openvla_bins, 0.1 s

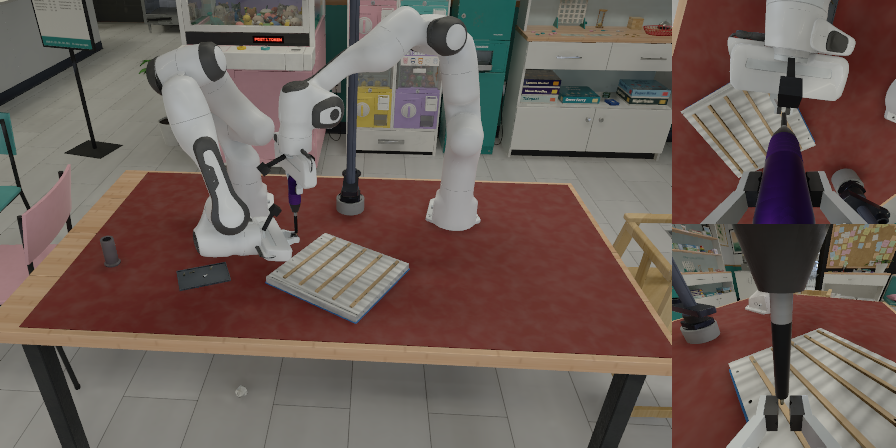R -124 39 1617, 92 -4 38, 36 48 -80, 9. L -114 -107 1535, -4 87 50, -47 -46 76, 35. Camera 973, 0 -86 -51

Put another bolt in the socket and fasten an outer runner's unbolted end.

127 128 128 128 128 128 49 128 128 128 128 128 128 81
